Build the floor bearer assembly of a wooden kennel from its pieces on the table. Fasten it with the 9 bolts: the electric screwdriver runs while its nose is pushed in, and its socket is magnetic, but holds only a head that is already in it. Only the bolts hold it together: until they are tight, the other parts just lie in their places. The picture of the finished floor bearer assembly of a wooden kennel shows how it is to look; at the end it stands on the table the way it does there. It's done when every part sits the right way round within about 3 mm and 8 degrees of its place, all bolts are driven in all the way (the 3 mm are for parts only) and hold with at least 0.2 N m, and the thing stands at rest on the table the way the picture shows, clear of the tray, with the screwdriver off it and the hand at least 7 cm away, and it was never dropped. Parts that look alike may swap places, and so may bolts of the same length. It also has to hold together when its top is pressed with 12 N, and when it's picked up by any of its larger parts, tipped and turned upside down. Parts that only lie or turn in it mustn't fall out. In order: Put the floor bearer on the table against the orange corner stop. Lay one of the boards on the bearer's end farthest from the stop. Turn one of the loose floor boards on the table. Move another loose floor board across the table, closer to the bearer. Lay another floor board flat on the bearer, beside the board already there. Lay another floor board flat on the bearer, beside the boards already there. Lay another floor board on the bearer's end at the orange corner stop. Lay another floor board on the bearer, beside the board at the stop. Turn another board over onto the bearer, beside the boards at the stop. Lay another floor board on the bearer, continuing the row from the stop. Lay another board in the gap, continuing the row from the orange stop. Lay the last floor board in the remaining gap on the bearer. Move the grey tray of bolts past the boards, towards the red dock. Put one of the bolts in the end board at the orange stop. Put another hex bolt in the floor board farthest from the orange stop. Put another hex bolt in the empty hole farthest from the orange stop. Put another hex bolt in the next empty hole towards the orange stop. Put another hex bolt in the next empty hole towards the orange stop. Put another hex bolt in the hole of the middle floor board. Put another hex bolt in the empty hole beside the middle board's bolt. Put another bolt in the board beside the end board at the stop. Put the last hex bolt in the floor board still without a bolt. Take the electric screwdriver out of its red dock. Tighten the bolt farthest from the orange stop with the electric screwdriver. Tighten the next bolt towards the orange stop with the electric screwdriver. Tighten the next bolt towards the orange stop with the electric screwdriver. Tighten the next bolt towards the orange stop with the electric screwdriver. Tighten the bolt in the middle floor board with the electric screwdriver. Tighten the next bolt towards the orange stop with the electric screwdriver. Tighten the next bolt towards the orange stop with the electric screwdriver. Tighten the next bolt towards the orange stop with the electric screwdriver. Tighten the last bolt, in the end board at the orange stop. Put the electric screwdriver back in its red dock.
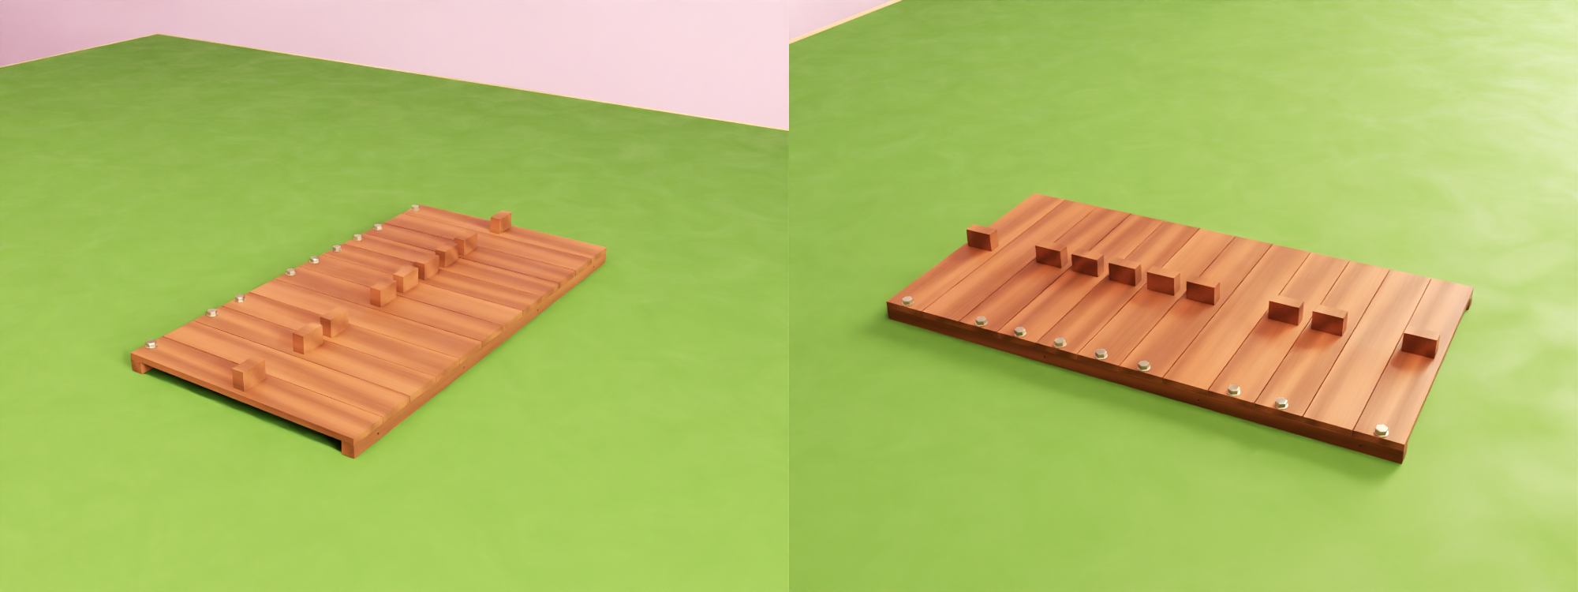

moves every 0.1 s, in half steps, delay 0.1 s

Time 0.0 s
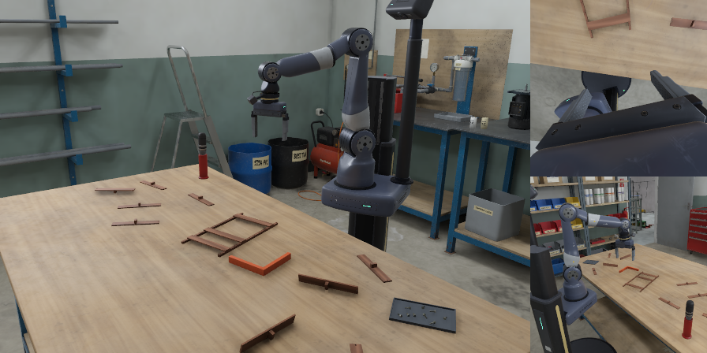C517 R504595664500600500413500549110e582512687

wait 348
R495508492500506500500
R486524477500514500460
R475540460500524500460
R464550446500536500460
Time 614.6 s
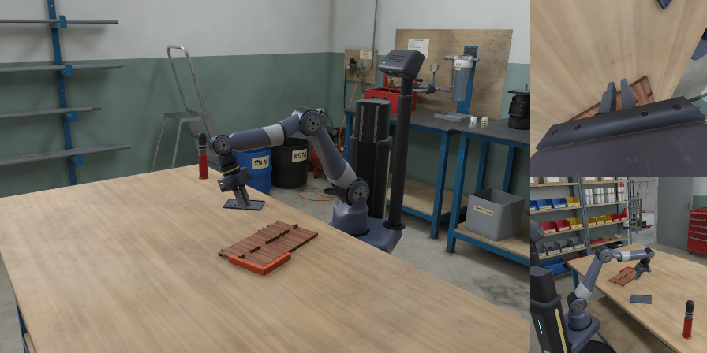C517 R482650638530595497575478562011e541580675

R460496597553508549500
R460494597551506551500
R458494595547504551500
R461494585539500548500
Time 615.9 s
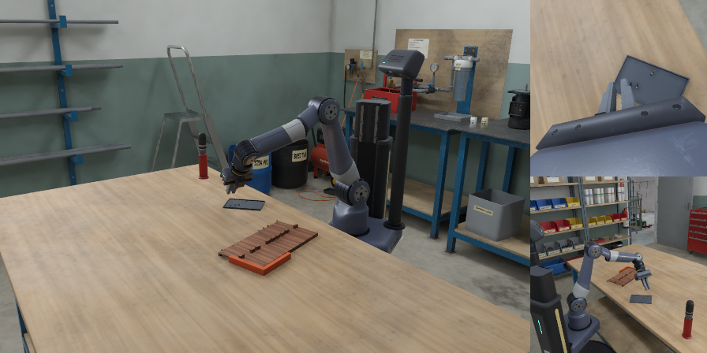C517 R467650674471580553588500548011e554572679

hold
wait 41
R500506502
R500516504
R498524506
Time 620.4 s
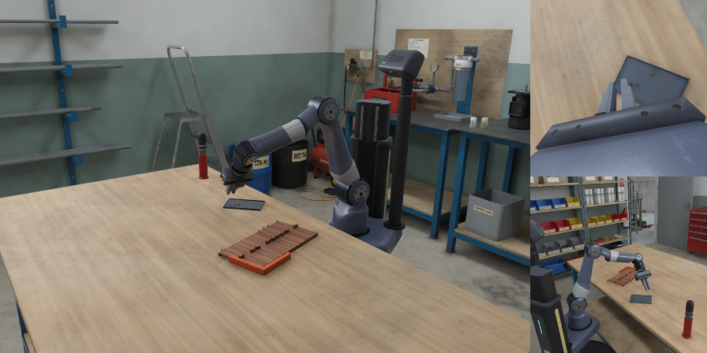C517 R467651675471580553588500548011e553572679

R498528506
R498528506
R500526504
R500522504
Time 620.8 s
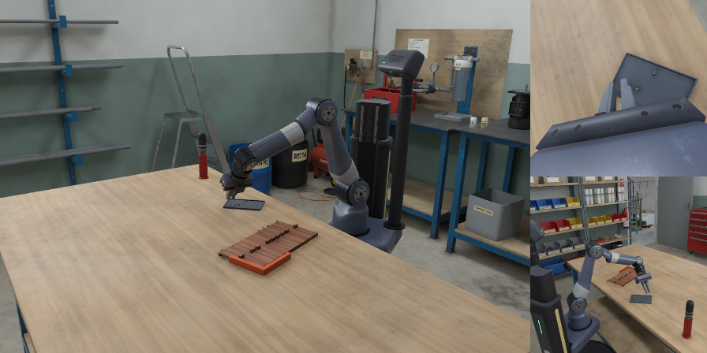C517 R466658676471580553588500548011e551573679

R498518504
R498514502
R500508502
R500506500
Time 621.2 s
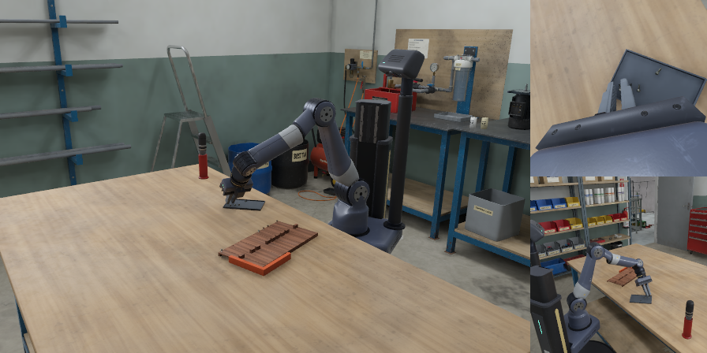C517 R466661676471580553588500548011e550574678

R500506500
R500504500
R500504500
hold
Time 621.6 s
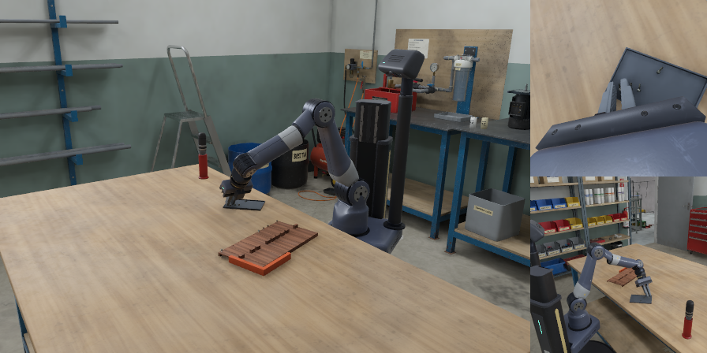C517 R466663676471580553588500548011e549574678

R500502500
R500502500
R500502502
R502500502500500502497
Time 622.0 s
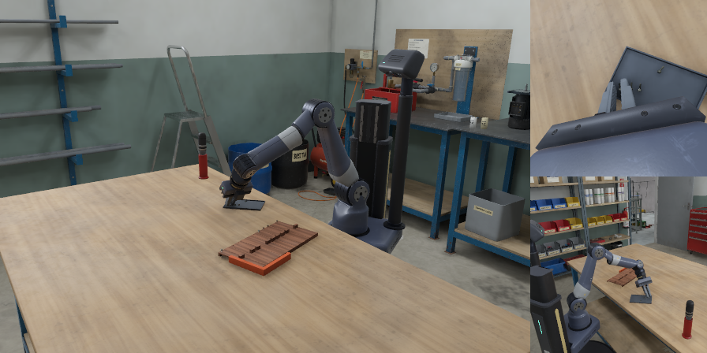C517 R466663676471580553588500548011e549575678

hold
R500500500500500500497
hold
hold
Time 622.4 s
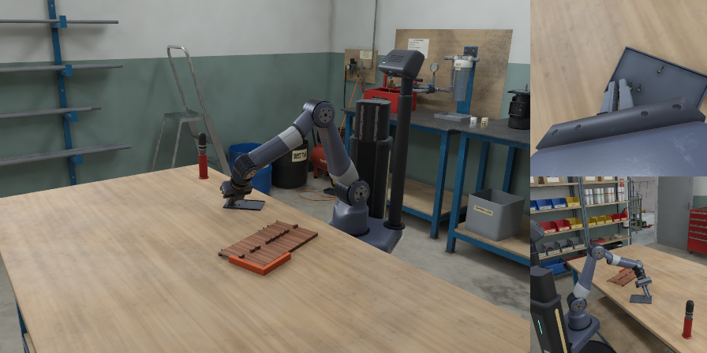C517 R466663676471580553588500548006e549575678

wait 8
R500490500
R502472500
R505452492496502494500
R512440471487504483500
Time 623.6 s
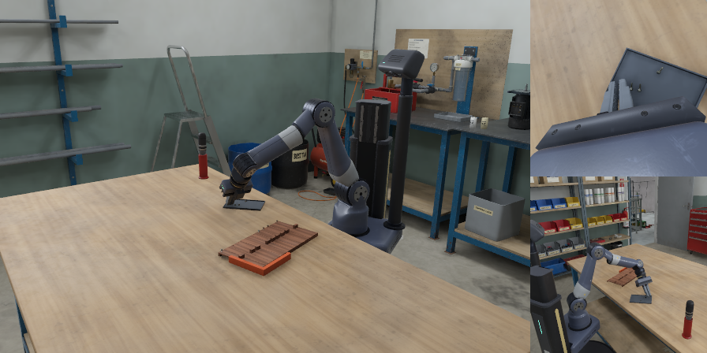C517 R466659676472580553588500548006e551573679

R519448447478506473500
R523470418472504466500
R528488400465502460500
R533498394459498457500
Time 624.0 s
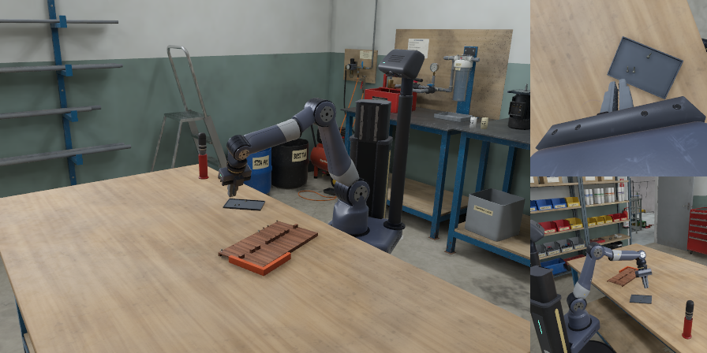C517 R470650662491592538588489546006e547576676

R537500391455494455500
R537500397451490457500
R537500397447486459500
R537500397446484463500
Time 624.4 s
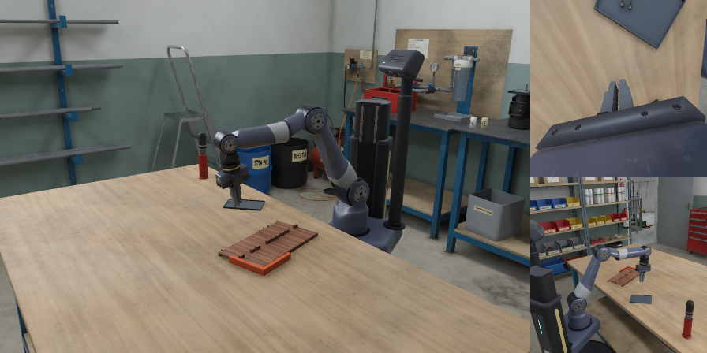C517 R478650638522598505580480557006e539581673

R536504399444482468500
R532506400444482472500
R526512410448482475500
R521528428455484481500
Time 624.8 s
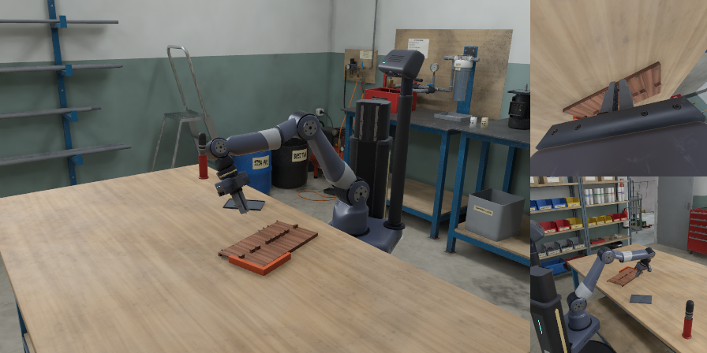C517 R485651616545585472567489574006e533587670

R515538453467490488500
R507538480484496495500
R502530496
R498516500
